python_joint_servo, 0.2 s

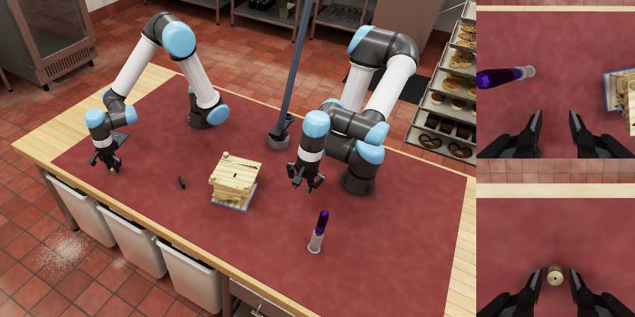R joints -28 21 116 137 90 -28, 579 -543 32, -1 0 -100, 0 -100 0, 40. L joints 2 -17 120 103 90 2, 415 275 241, 1 0 -100, 0 -100 0, 40. Camera 1221 484 1143, -62 -36 -70, -52 86 2
right.servo_j([-0.491, 0.365, 2.032, 2.398, 1.572, -0.492])
right.gripper.move(0.040)
left.servo_j([0.034, -0.293, 2.093, 1.801, 1.571, 0.039])
left.gripper.move(0.040)

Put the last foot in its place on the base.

right.gripper.move(0.014)
